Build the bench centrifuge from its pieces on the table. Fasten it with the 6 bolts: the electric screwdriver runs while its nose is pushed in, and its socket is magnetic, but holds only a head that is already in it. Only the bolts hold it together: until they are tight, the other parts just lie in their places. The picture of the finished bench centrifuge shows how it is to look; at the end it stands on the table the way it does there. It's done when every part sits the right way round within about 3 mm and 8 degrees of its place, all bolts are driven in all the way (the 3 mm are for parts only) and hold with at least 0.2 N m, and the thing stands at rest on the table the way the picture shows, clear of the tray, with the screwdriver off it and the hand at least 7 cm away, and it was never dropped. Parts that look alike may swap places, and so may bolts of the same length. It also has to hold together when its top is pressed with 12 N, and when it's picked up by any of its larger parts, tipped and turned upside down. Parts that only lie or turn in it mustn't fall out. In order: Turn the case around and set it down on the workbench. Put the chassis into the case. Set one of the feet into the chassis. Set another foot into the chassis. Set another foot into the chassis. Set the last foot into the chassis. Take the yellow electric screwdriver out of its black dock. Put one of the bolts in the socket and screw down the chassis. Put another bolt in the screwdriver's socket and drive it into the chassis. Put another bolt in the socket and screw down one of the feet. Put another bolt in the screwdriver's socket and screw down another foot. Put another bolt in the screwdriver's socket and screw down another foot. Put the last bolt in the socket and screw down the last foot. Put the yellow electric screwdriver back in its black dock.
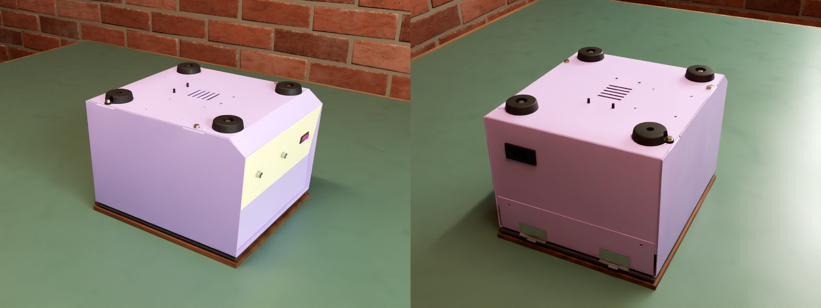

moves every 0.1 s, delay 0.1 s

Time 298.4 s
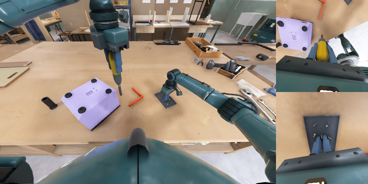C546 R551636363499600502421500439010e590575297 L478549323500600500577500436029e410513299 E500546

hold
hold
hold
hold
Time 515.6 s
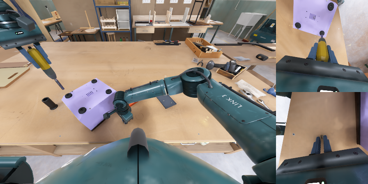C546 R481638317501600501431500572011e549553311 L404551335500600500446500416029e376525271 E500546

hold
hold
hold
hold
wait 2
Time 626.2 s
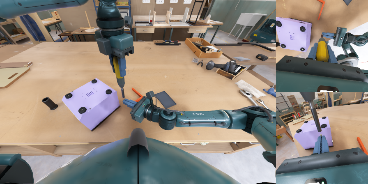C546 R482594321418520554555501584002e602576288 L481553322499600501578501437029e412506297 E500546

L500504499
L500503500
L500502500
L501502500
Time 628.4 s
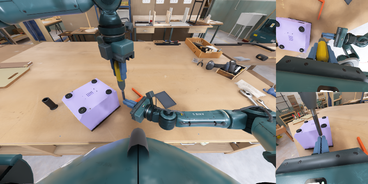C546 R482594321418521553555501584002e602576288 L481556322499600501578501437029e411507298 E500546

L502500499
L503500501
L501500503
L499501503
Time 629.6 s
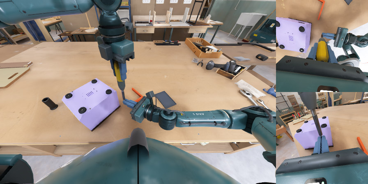C546 R482594321418521553555501584002e602576288 L482556322499600501578502437029e411507298 E500546

hold
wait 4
L501500500499505499500
L501500500499523499500
L500500500499540500500
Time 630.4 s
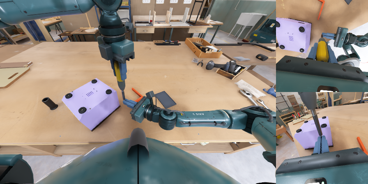C546 R482594321418521554555501584002e602576288 L482556322499600501576501435029e412508298 E500546

L500500500499548500500e499509504
L500500500499549499500
L500500500500549499500
L501500500500550500500e500509504
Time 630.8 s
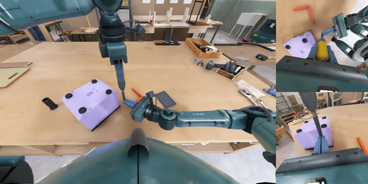C546 R482594321418520554555500584001e602576288 L482556323499600501521501402029e412512300 E500546

L501499500499550500500
L500499499499545500500
L500500499500528499500
L500501500
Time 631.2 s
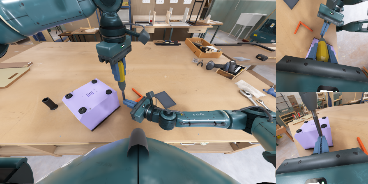C546 R482594321418521553555501584001e602576288 L483557323499600501452500412029e412516302 E500546

L500501500
hold
hold
hold
hold
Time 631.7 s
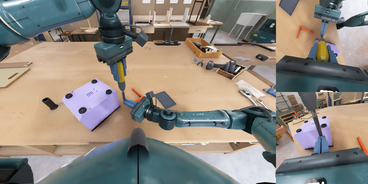C546 R482595321418521553555501584002e602576288 L483557323500600501445501416029e412517302 E500546

L500498500
L500494500
L500491501
L500489501
L500489501
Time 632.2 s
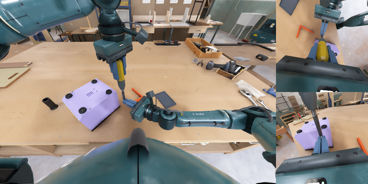C546 R482594321418520554555500584002e602576288 L483555323500600500445500416029e412516302 E500546

hold
R500501500
R500501500
hold
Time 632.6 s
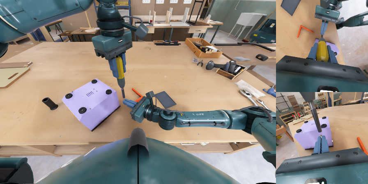C546 R482595321418520554555500584002e602576288 L483553323500600501445501416029e412516302 E500546

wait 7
L500500500
L500501500
L500503500e500498499
L500504500
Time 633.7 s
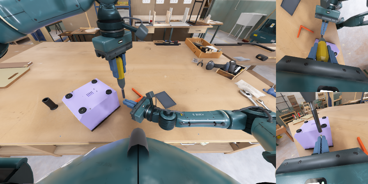C546 R482595321418520554555501584002e602576287 L483554323500600501446501416029e412516302 E500546

L500504500
L500504500
L501503499
L501502499
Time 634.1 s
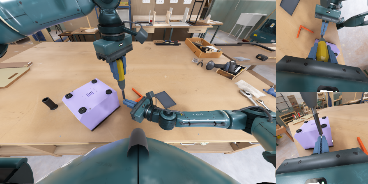C546 R482594321418520554555501584002e602576288 L483556323500600501446501416029e412516302 E500546

L500501499
L500501499
R500499500 L500502500
R500499500 L500499500
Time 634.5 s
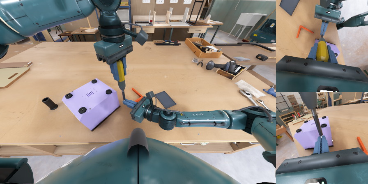C546 R482595321418521554555501584002e602576288 L483556323500600501445501416029e412516302 E500546

hold
hold
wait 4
L499500500
L499501500
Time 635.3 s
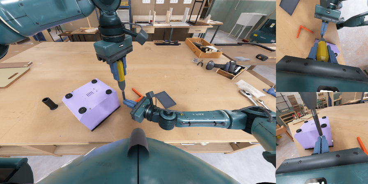C546 R482595321418521554555501584002e602576288 L483556323500600501445501416029e412516302 E500546

L499501499
hold
L501499499
L503499500
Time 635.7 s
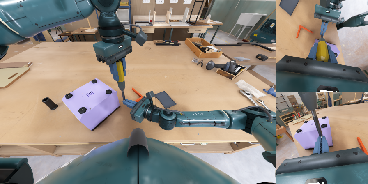C546 R482595321418520553555501584002e602576288 L483557323501600501446501416029e411517302 E500546

L503499501
L501499503
L498500502
L497500501
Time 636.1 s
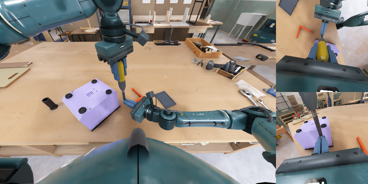C546 R482595322418521554555501583002e602576287 L483557323500600500445500416029e412516302 E500546

L498499498
L500499497
L502499498
L504500499
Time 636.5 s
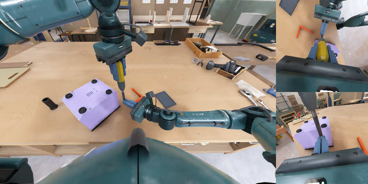C546 R482595321418521553555500584002e602576288 L483557323500600501446501416029e411517302 E500546

L502500500
L500499501
hold
L499500501
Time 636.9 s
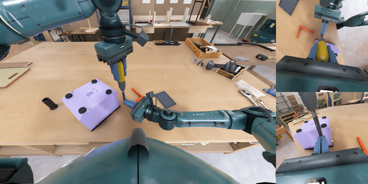C546 R482595321418521554555501584002e602576287 L483557323500600501445500416029e412517302 E500546

hold
hold
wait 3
L500500500500491500500
L500500500500472500500
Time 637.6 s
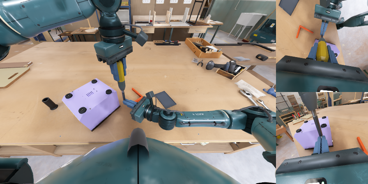C546 R482595321418521554555501584002e602576288 L483557323500600500445500416029e412517302 E500546

L500500499500457500500e499491496
L500500499500451500500
L500499500500450500500
L500500500500451500500e500489496
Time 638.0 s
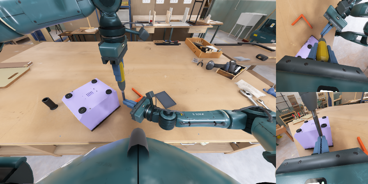C546 R482595321418521553555501584002e602576288 L482557323500600500497500400029e411514301 E500546

L501500500500451500500
L500500500500451500500
L500500500500460500500
L500501500501478500500
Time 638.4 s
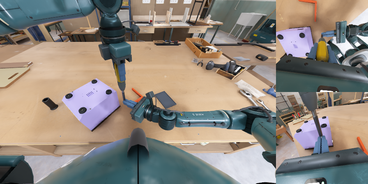C546 R482595321418521553555501584002e602576288 L482557322500600500564500423029e411510299 E500546

hold
hold
L500500501500500500500
hold
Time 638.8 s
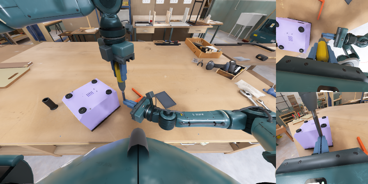C546 R482595322418521554555501584001e602576288 L482557322499600500578501437029e411509299 E500546

hold
hold
L500498500
L500495499
L500491499e500493496
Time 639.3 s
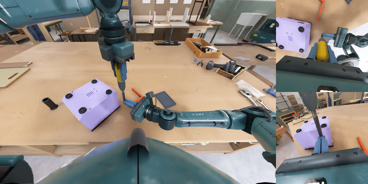C546 R482595321418521554555501584001e602576288 L482557322499600500578500437029e412509299 E500546

L501488499
L501489499
hold
hold
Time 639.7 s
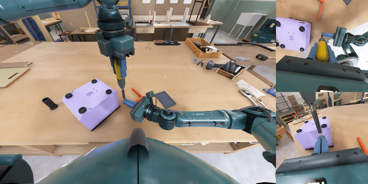C546 R482594321418520553555501584002e602576288 L482553322499600500578501437029e412507298 E500546

R500501500
hold
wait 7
L500500500
L500502500
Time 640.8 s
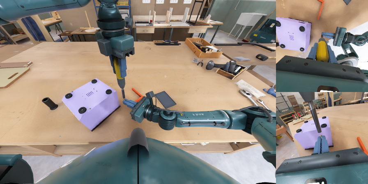C546 R482595321418520554555501584002e602576288 L482553322500600500578501437029e412507298 E500546

L500503500
L500504500
L500504500
L500504500
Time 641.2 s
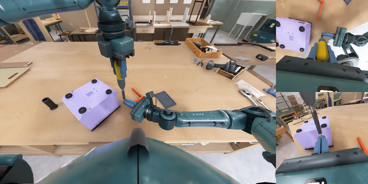C546 R482595321418520554555501584002e602576288 L482555322500600500578501437029e412508298 E500546

L500503500
L500502499
L500501499
L500501499
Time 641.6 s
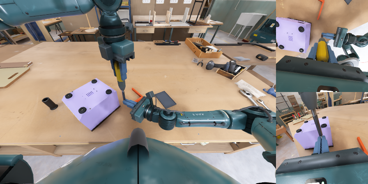C546 R482595321418521553555501584002e602576288 L482556322499600500578501437029e412508298 E500546

L500501500
L500501500
R500499500 L500499500
hold
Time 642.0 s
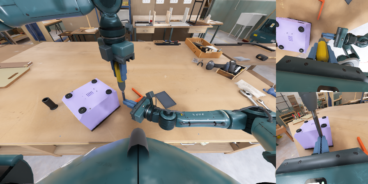C546 R482595321418521554555501584002e602576288 L482557322499600500578501437029e411509298 E500546

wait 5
L499500499
hold
L500500498
L501500499
L502500500
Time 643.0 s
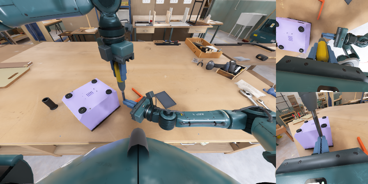C546 R482595321418521553555501584002e602576288 L481557322500600501578501437029e411509298 E500546

L502500502
L500501503
L498500502
L496500500
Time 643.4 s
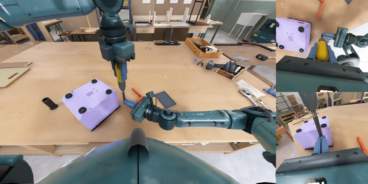C546 R482595321418521554555501584002e602576288 L482557322499600500577501437029e412509299 E500546

L498500497
L500500496
L503500497
L504500501
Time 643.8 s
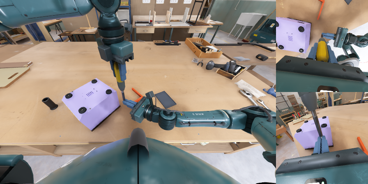C546 R482595321418521553555500584002e602576288 L481557322500600501578501437029e411509298 E500546

L503501502
L500501501
L498501500
hold
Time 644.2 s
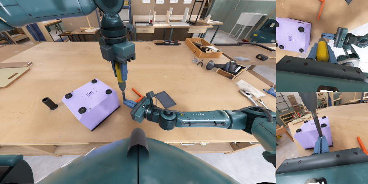C546 R482595321418521554555501584002e602576288 L482557322499600500578501437029e412509299 E500546

hold
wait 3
L500500500
L500500500500501500500
L500500500500515500500
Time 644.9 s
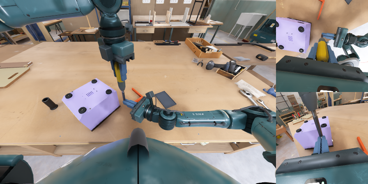C546 R482595321418521554555500584002e602576288 L482557322499600500578501437029e411509298 E500546

L500500499500534500500
L500500500500546500500e500508504
L500500500500549500500
L501500500500549500500
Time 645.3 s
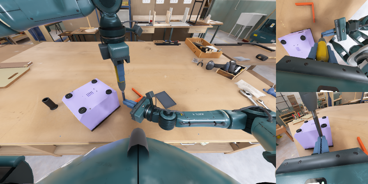C546 R482595321418521554555500584001e602576288 L482557322499600500537501407029e411512300 E500546

L501500500500549500500e500509504
L500500500500550499500
L500500500500549499500
L500500500500535500500
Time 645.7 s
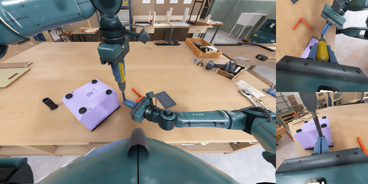C546 R482595321418521554555501584002e602576287 L483557323500600501465501406029e412516302 E500546

L500501499
L500501499500503500500
hold
hold
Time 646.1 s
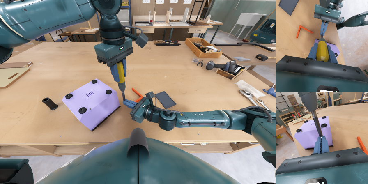C546 R482595321418521553555501584002e602576287 L483558323500600501445501416029e412518302 E500546

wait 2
L500500500
L500497500
L500493500e501494498
L500490500
L500489501
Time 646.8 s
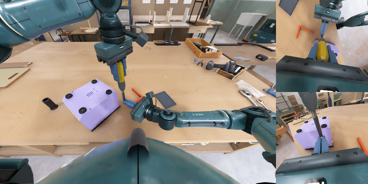C546 R482594321418520553555500584002e602576287 L483557323500600501445500416029e412517302 E500546

L500491501
hold
hold
hold
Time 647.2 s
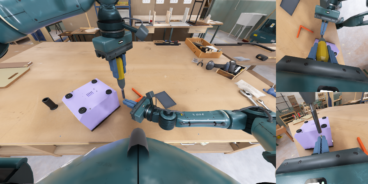C546 R482594321418520554555500584002e602576288 L483554323500600500445500416029e412516302 E500546

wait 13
L501500500
L501502500
L500504500
L500504499
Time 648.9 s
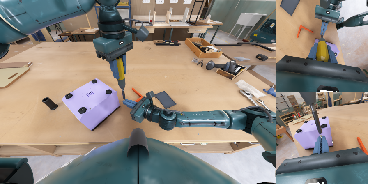C546 R482595321418520554555501584002e602576288 L483554323500600501445500416029e412516302 E500546

L500503499
L500502500
L500502500
L500502500
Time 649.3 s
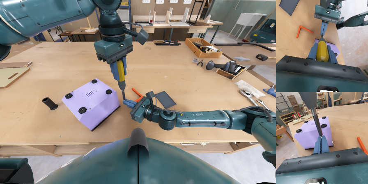C546 R482595321418520554555501584002e602576288 L483556323500600501445500416029e412517302 E500546

hold
L500501500
L500501500
L500501500
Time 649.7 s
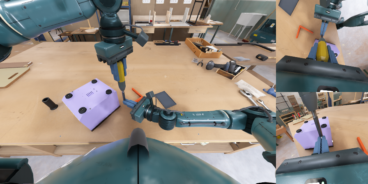C546 R482595321418521554555501584002e602576288 L483557323500600500445500416029e412517302 E500546

R500499500 L500499500
L500498500
hold
hold
